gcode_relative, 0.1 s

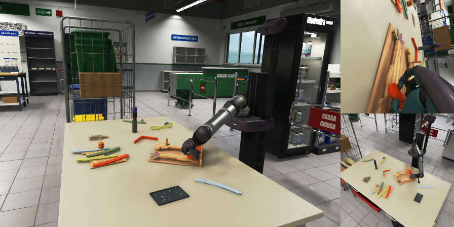R 584 280 50, -45 -31 -84, 57 -82 1, 11, tips 18 28 107, 19 65 108, 6 45 63, -10 43 56, -22 42 51. Base. Camera 1169 1396 573, -36 -91 -22, -93 37 3

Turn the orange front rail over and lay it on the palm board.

G91 G1 X-0.1 Y-0.2 Z-2.5 A0.0 B0.0 C0.0 S0.0
